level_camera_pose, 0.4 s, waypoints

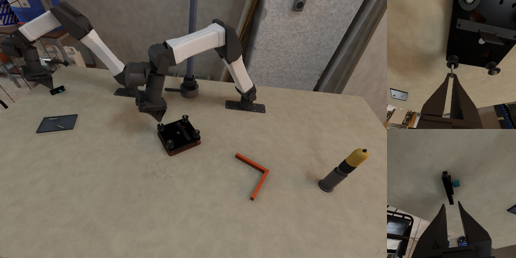R -734 568 837, -18 97 -18, 75 1 -66, 27. L -129 517 546, -27 95 -14, 44 0 -90, 10. Camera 618, 1 73 69, 100 -1 0
R317642459482597482575501434027 L468629387473595486544500410010

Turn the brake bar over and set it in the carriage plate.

R317646460482597482575501433028 L467630387472595487544500410001
